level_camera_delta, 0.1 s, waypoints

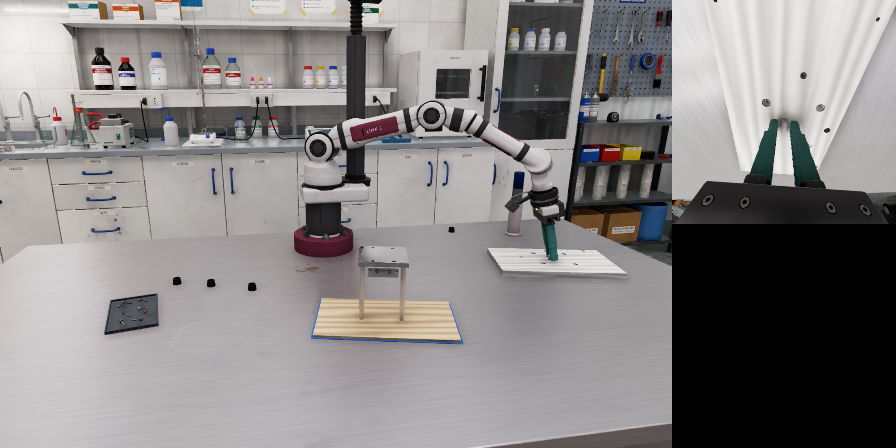R 552 417 1135, 25 97 -2, 7 0 100, 17. Camera 449, 0 28 96, 100 1 0

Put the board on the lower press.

R500500500500501501483
